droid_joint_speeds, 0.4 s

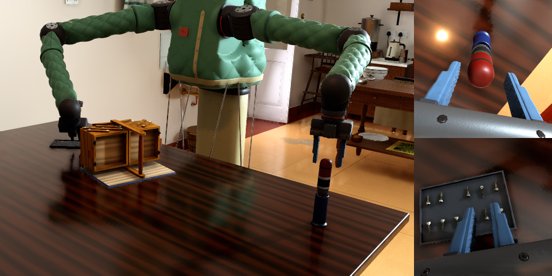R joints 79 29 -113 90 -85 101 -159, 670 -183 41, -50 -45 -74, -67 74 0, 20. L joints 65 83 -75 70 90 -79 2, 650 925 202, 0 0 -100, -26 97 0, 59. Torso joints 754. Camera 1955 1449 631, -78 -57 -27, -60 80 5

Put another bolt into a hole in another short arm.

[-0.05, -0.01, 0.00, -0.04, -0.02, -0.05, 0.02, 0.91, 0.00, 0.00, 0.00, 0.00, 0.00, 0.00, 0.00, 0.46, 0.000]
